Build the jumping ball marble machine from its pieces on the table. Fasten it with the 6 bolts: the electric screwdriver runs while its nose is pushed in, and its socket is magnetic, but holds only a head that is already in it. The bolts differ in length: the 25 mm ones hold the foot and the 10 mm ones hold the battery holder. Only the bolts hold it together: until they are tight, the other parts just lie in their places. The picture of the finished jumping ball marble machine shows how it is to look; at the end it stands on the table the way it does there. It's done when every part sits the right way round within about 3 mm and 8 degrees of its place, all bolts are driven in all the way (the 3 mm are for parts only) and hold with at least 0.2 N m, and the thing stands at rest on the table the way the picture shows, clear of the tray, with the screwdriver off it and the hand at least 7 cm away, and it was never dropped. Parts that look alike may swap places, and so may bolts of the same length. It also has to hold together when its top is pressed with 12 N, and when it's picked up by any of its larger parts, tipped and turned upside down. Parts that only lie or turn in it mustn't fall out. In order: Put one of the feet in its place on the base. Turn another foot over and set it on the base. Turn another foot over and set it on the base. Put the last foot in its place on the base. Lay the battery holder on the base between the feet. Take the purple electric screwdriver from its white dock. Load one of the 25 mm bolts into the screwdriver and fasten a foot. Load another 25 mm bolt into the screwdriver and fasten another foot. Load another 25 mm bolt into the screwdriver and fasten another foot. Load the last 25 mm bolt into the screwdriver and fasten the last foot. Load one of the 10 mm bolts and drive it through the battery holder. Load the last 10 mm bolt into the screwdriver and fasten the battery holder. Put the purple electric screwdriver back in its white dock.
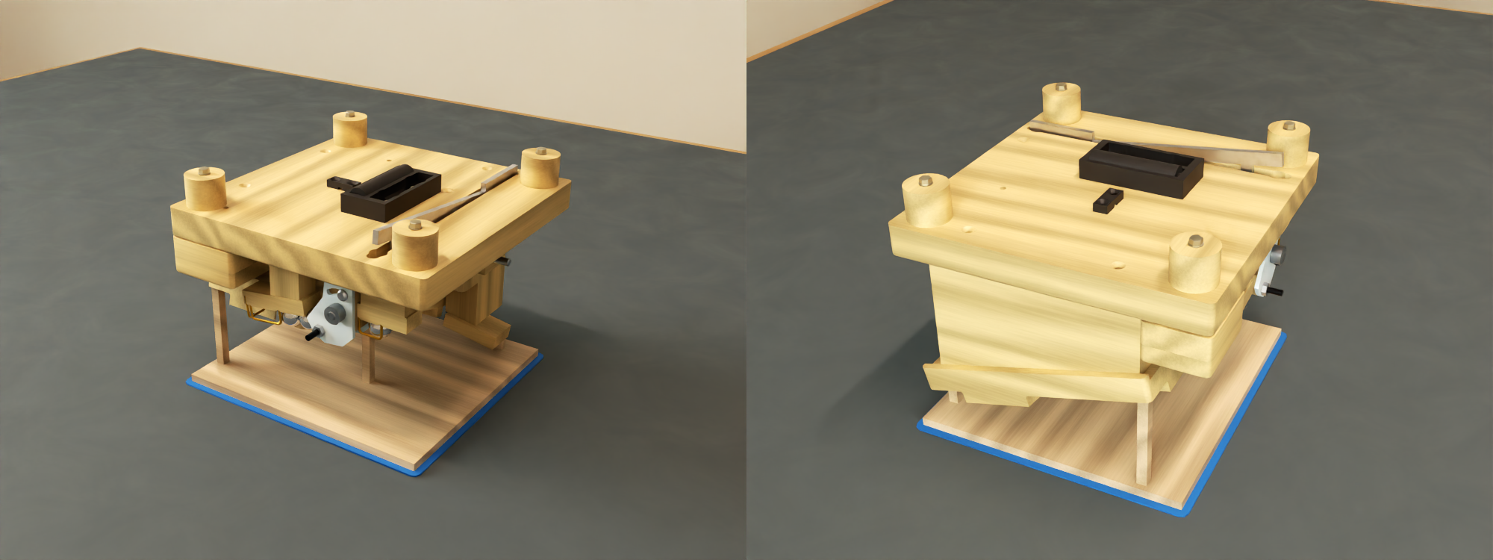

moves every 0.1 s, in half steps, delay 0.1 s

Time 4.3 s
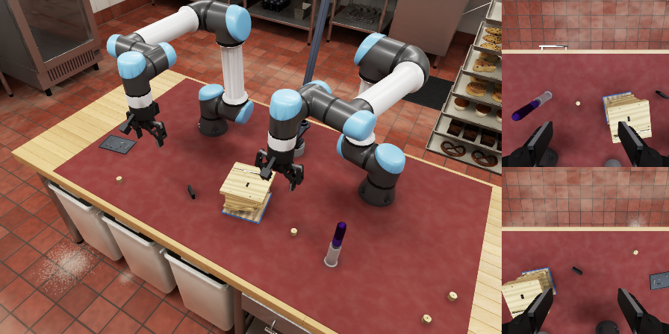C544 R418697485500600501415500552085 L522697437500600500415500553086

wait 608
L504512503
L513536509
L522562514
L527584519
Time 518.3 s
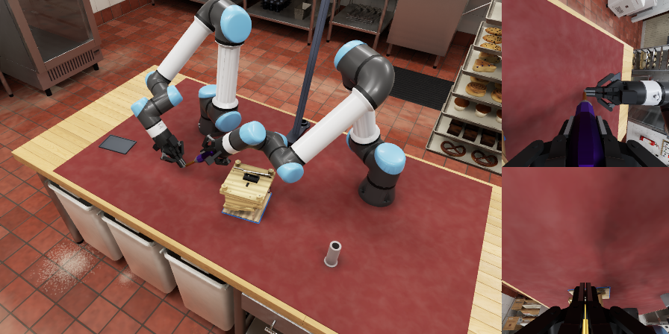C544 R432763526552580469552499585002 L461734509439569538441428537030

R503496496
hold
R502500498 L500498500
hold
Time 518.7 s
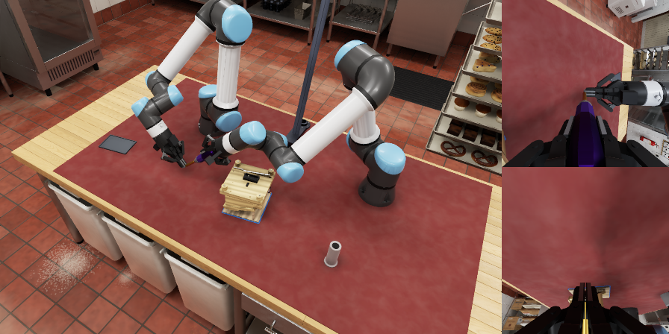C544 R433762526552580469552499585002 L461734509439569538441428537030

R502498502
hold
R500498500
R498498500
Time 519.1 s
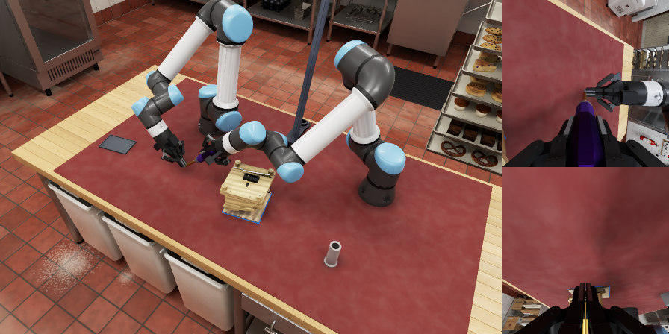C544 R433762526552580469552499585002 L461734509439569538441428537030

R498498498
hold
hold
R502498498
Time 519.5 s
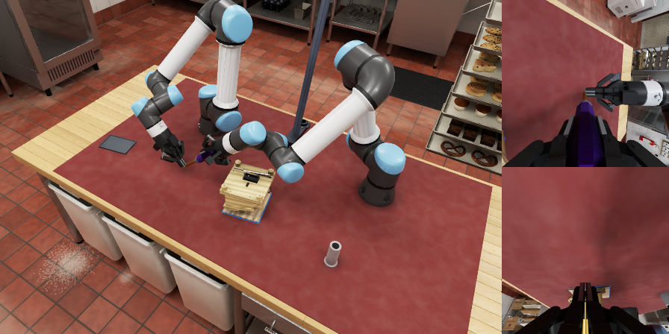C544 R433762526552580469552499585002 L461734509438569538441428537030

R504496499
R507494497
R507494495
R507492495
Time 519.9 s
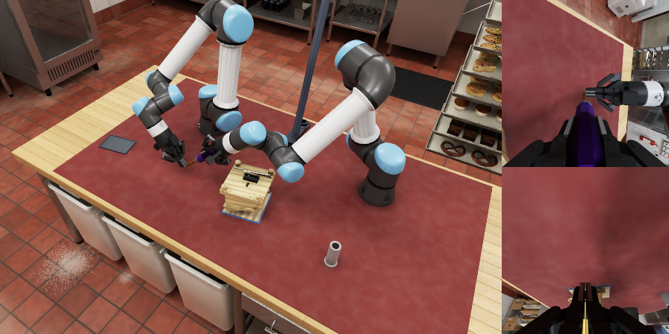C544 R434761525552580469552499585002 L461734509439569538441428537030

hold
hold
R502500498
R500500500
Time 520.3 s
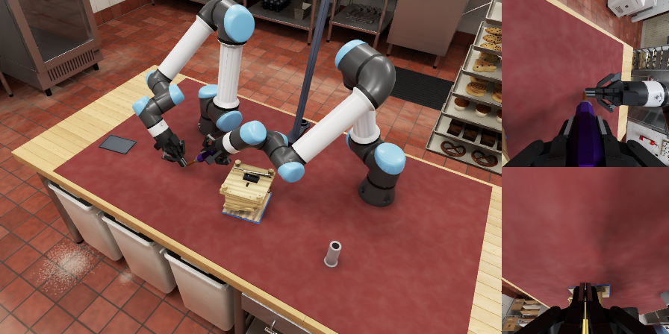C544 R434761525551580469552499585002 L461733509439569538441428537030

hold
hold
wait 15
R505496497
R507492495
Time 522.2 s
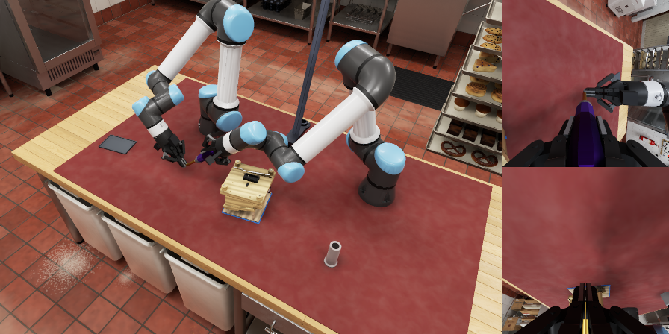C544 R434761525552580469552499585002 L461733509439569538441428537030

hold
hold
hold
R500498500
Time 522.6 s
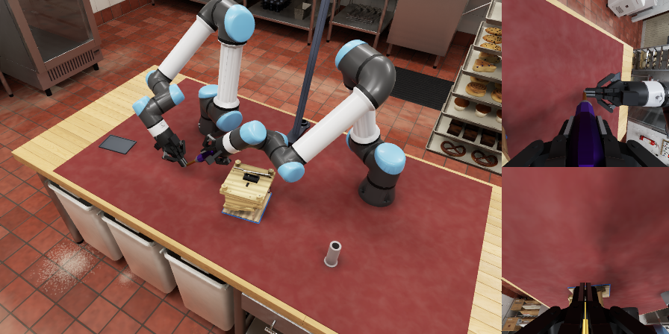C544 R434761525551580469552499585002 L461733509439569538441428537030

hold
hold
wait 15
R495504503
R486516510
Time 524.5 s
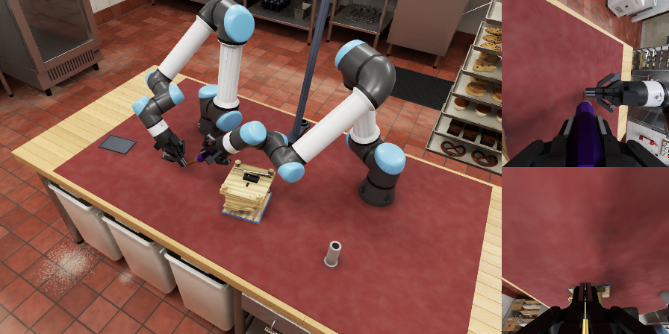C544 R434761525551580469552499585002 L461733509439569538441428537030

R481522513
R479526514
R484520511
hold
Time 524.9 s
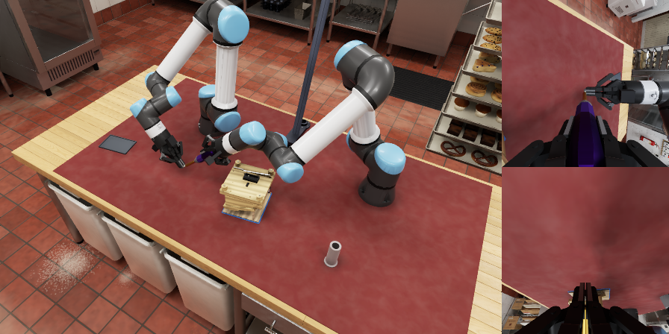C544 R430766528552579469552499585002 L461734509439569538441428537030

hold
hold
hold
hold
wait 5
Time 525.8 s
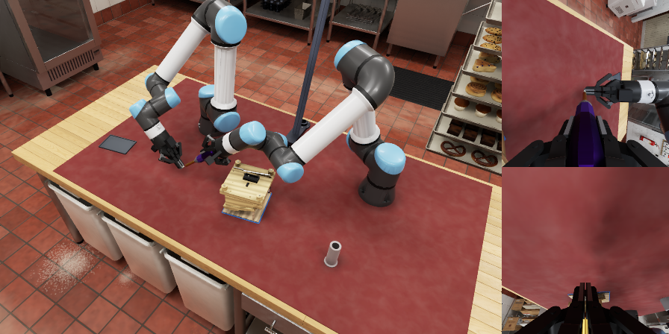C544 R430766528552580469552499585002 L461734509439569538441428537030

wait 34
R505496497
R509492494
R510490492
R509490494
R507492495
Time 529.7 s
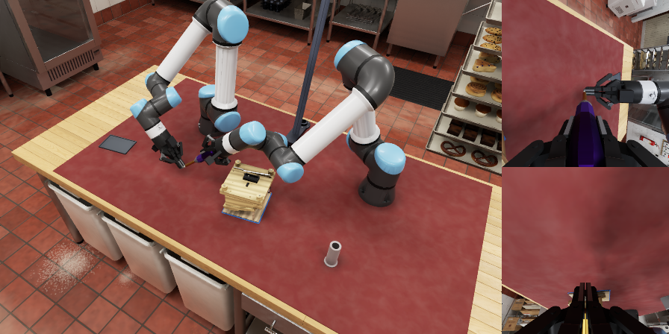C544 R431765527552580469552499585002 L461734509439569538441428537030

R507492497
R505492497
R503492496
R504494499
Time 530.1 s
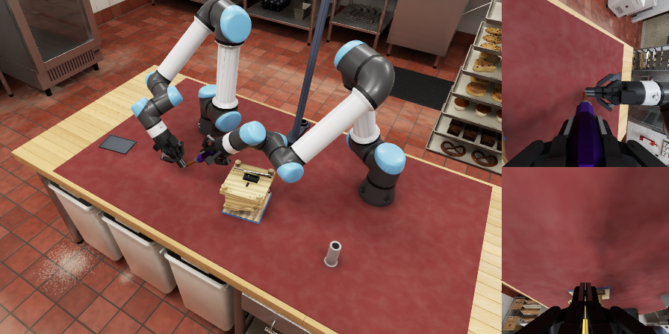C544 R432763526552580469552499585002 L461734509439569538441428537030

R504496499
R503498496
R501498496
R503500496
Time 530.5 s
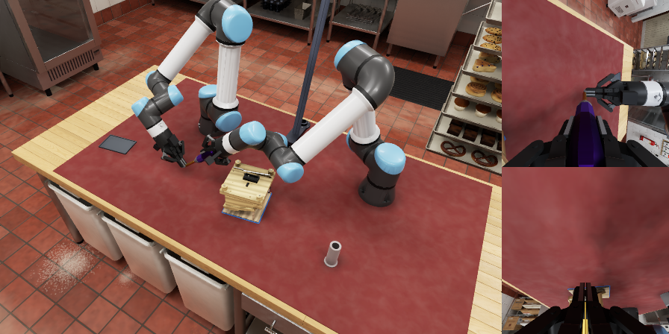C544 R433762526552580469552499585002 L461734509439569538441428537030

R504500499
R504500501
R502498502
R500498502
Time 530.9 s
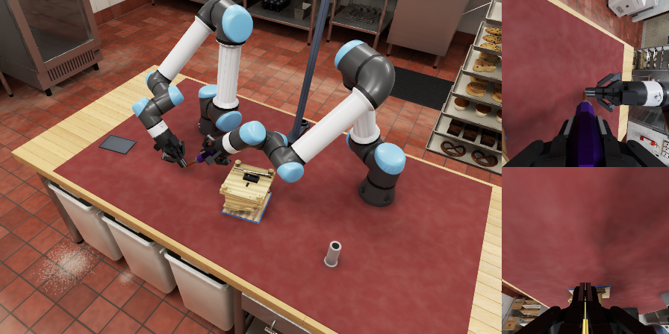C544 R434762526552580469552499585002 L461734509439570538441428537030

R498496500
R496498497
R498500498
R500500498
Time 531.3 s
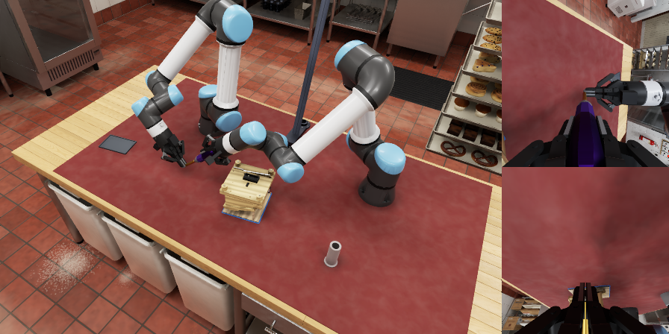C544 R433762526552580469552499585002 L461734509438569538442428537030

R502498498
R504496499
R507494497
R507494495
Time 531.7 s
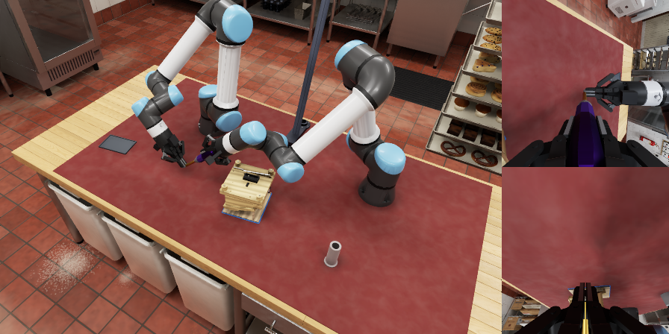C544 R433762525552580469552499585002 L461734509438569538441428537030

R507492495
R507494497
hold
R502498498
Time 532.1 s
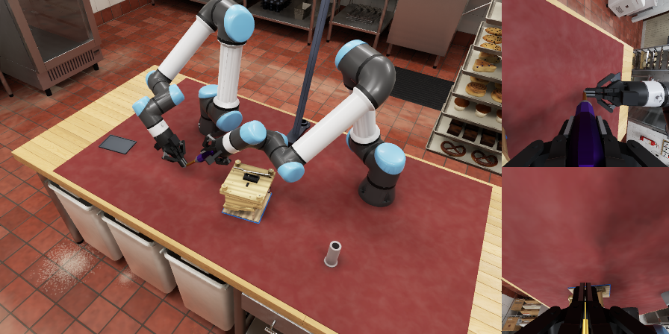C544 R434761525551580469552499585002 L461733509439569538441428537030

R500500500
hold
hold
hold
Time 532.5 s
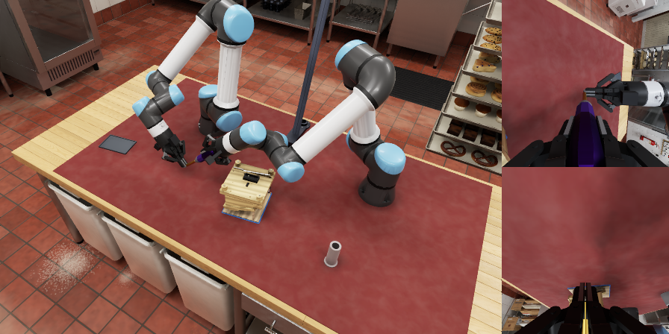C544 R434761525552580469552499585002 L461733509439570538441428537030

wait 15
R503496496
R507494495
R507492495
hold
R502496498
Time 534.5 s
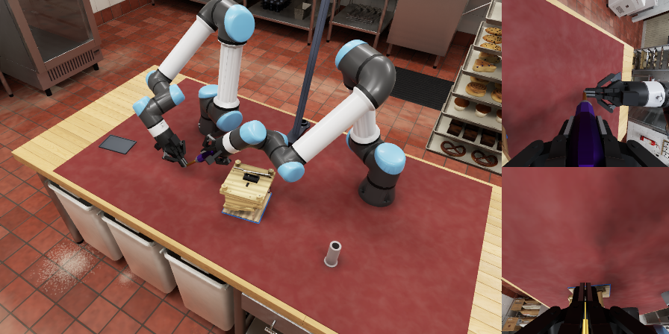C544 R434761525551580469552499585002 L461733509439570538441428537030

R502500500
R500500500
hold
hold
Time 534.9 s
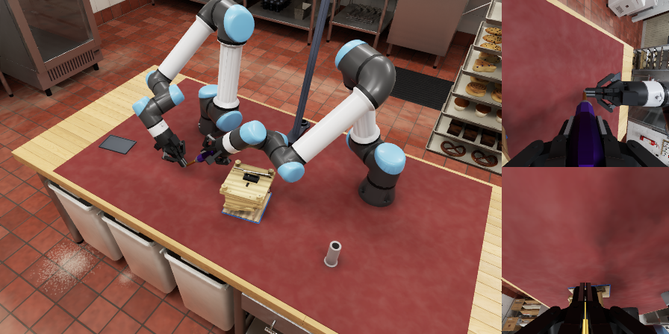C544 R434761525552580469552499585002 L461733509439569538441428537030

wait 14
R498504502
R488516508
R481522515
R476524518
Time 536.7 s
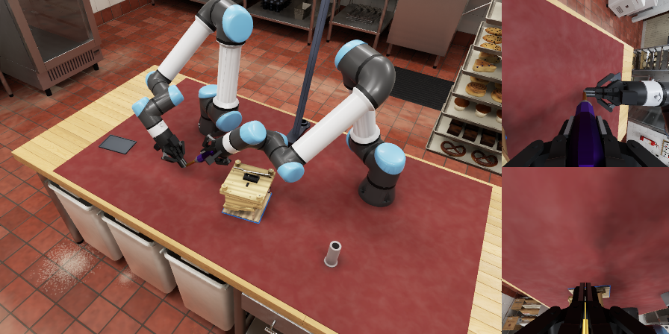C544 R433763526552580469552499585002 L461734509439569538441428537030

R483518513
R495510505
hold
hold
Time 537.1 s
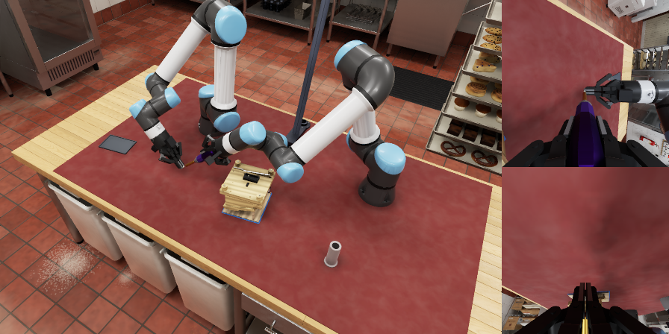C544 R430766528552579469552499585002 L461734509439569538441428537030

hold
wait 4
R491500504502502500500
R473500515504504501500
R450502527508508502500
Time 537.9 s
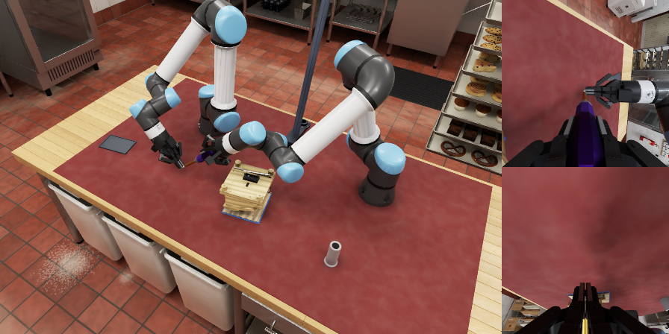C544 R428766529552580469553499585002 L461734509439569538441428537030

R429500539513512505500
R415500549519516508500
R409500552523522508500
R409500552523524508500
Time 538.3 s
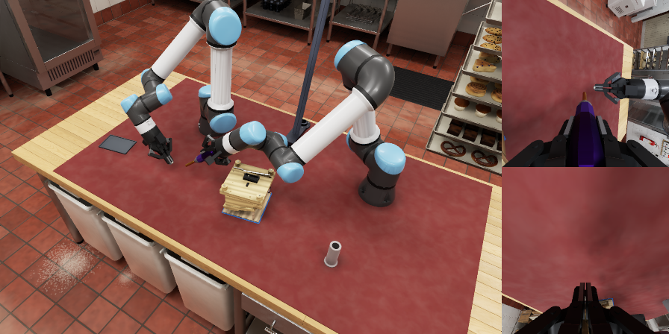C544 R413766538546584472562492578002 L461734509439569538441428537030

R409500552524526511500
R409502550524528511500
R413502550524528513500
R413502550522528512500
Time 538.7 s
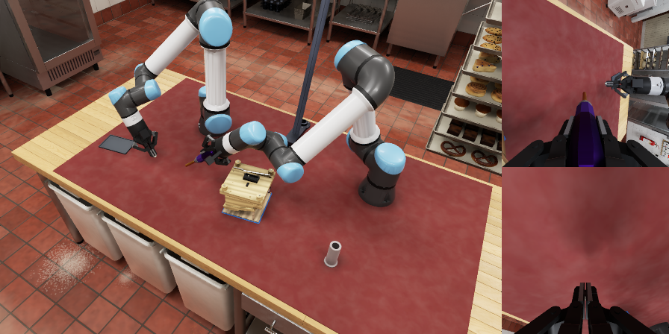C544 R395766547536590478575486565002 L461734509439569538441428537030

R415500549522530514500
R415498549522530514500
R415498551520530514500
R411500550517530516500
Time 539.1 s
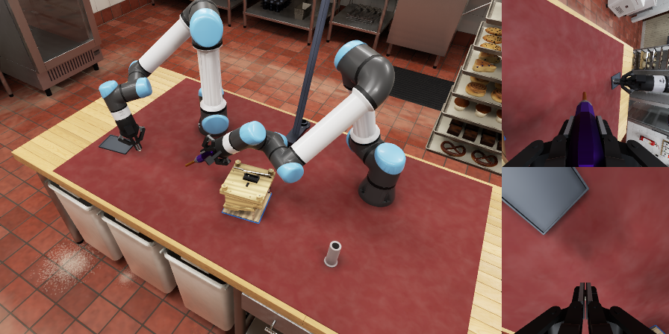C544 R377766558524596486588484545002 L461734509439569538441428537030

R406500553517530518500
R404500553515530517500
R404504555513528515500
R411510552511524514500
